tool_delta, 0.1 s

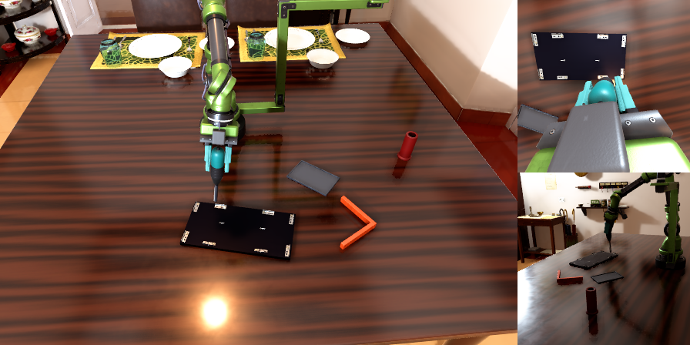R -113 678 714, -10 94 -33, -99 -11 -1, 40. Camera 865, 0 70 71, 100 0 0

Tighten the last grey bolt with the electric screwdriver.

R505491498512503497490
